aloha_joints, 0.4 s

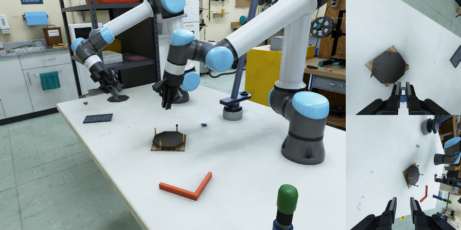R joints -10 11 102 84 55 -45, 529 -229 961, -30 63 -72, -31 65 69, 28. L joints 27 0 120 134 75 44, 414 26 946, 9 -33 -94, 26 -91 34, 10. Camera 917 860 1295, -50 -78 -38, -83 55 -5
[0.463, 0.008, 2.099, 2.344, 1.315, 0.767, 0.12, -0.177, 0.196, 1.785, 1.460, 0.965, -0.784, 0.33]

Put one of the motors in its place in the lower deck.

[0.618, 0.181, 2.034, 2.218, 1.550, 0.735, 0.00, -0.082, 0.104, 1.848, 1.827, 1.358, -0.532, 0.33]
